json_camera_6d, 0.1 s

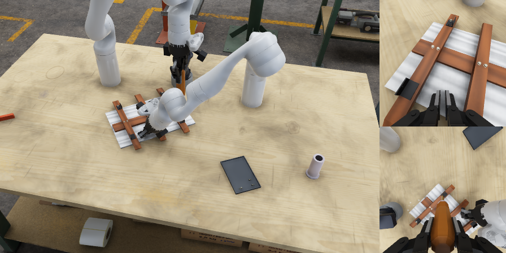R -34 -187 1255, 0 70 71, -32 67 -66, 30. L -170 19 1360, -41 28 87, 67 -55 50, 8. Camera 1014, 0 -70 -71
{"right": {"position": [-0.034, -0.187, 1.255], "rotation": [0.946, 0.229, -0.230, -0.324, 0.674, -0.664], "gripper": 0.030}, "left": {"position": [-0.170, 0.019, 1.360], "rotation": [-0.619, -0.785, -0.036, 0.670, -0.552, 0.497], "gripper": 0.008}}

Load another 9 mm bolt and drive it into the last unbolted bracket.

{"right": {"position": [-0.034, -0.188, 1.254], "rotation": [0.946, 0.229, -0.230, -0.324, 0.674, -0.664], "gripper": 0.000}, "left": {"position": [-0.168, 0.023, 1.362], "rotation": [-0.625, -0.780, -0.033, 0.668, -0.557, 0.494], "gripper": 0.009}}
